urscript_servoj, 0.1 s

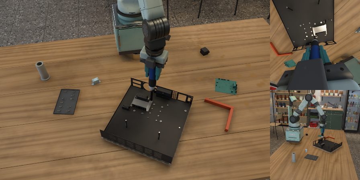R joints 9 29 15 119 -13 34 47, 410 -7 209, -1 0 -100, -54 -84 1, 32. Camera 1050 -164 892, -64 8 -76, 15 99 -2
servoj([0.1517, 0.5054, 0.2533, 2.0778, -0.2185, 0.5895, 0.8216])
rq_move(168)

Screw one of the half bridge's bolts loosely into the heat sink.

servoj([0.1498, 0.5042, 0.2538, 2.0753, -0.2177, 0.5933, 0.8228])
rq_move(255)
